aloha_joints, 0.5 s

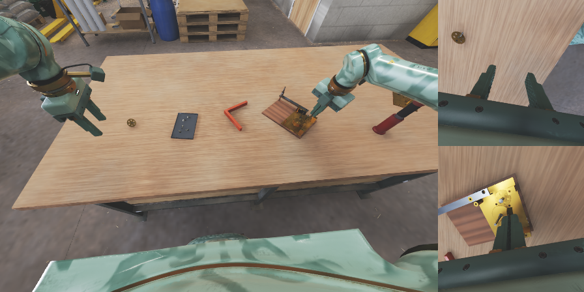R joints 92 62 -89 84 -124 89 57, 566 -429 90, 14 -2 -99, -87 -49 -11, 3. L joints 98 62 -81 107 130 -118 3, 489 322 183, 0 -1 -100, -99 -15 0, 51. Torso joints 250. Base. Camera 173 -6 510, 54 -5 -84, -9 -100 0
[1.705, 1.083, -1.411, 1.861, 2.264, -2.056, 0.047, 0.46, 1.605, 1.082, -1.558, 1.458, -2.164, 1.557, 0.999, 0.02, 0.250, 0.000, 0.000, 0.000]

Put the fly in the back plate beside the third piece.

[1.704, 1.082, -1.411, 1.861, 2.264, -2.056, 0.047, 0.46, 1.591, 1.071, -1.562, 1.443, -2.164, 1.537, 0.973, 0.00, 0.250, 0.000, 0.000, 0.000]
